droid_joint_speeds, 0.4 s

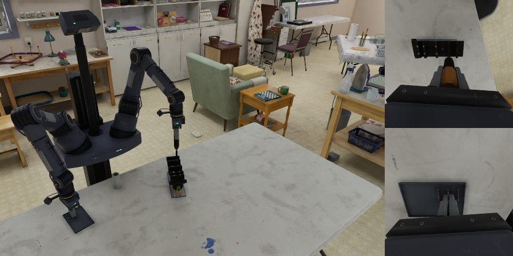R joints 18 47 -2 112 -53 22 -71, 400 -294 15, 0 0 -100, -98 -20 0, 2. L joints -30 21 -45 100 -5 60 50, 435 297 277, -1 0 -100, -86 50 0, 28. Torso joints 548. Base. Camera 1550 -424 1081, -70 52 -50, 59 81 1

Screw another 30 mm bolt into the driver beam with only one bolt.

[0.01, -0.03, 0.02, 0.01, 0.03, 0.02, -0.01, 1.00, 0.01, 0.00, 0.00, 0.01, 0.00, -0.02, 0.00, 1.00, 0.000, 0.000, 0.000, 0.000]
